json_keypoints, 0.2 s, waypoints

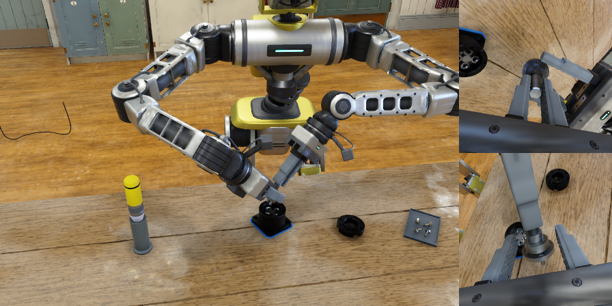R 442 -77 926, -34 61 -72, 87 50 1, 51. L 428 -53 946, 35 -61 -71, 54 -49 68, 15. Base. Camera 1177 -194 1535, -82 3 -57, 3 100 0
{"right": {"points": [482.5, -149.7, 1012.1, 410.9, -94.2, 925.8, 472.5, -58.9, 926.7]}, "left": {"points": [386.1, 20.3, 1031.6, 437.1, -61.3, 957.8, 418.4, -44.1, 934.1]}, "base": [0.0, 0.0, 0.000]}

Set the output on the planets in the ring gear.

{"right": {"points": [482.3, -149.6, 1012.2, 410.3, -94.6, 925.7, 472.7, -58.7, 926.6]}, "left": {"points": [386.0, 20.1, 1032.7, 433.3, -58.2, 954.3, 422.5, -48.2, 940.5]}}
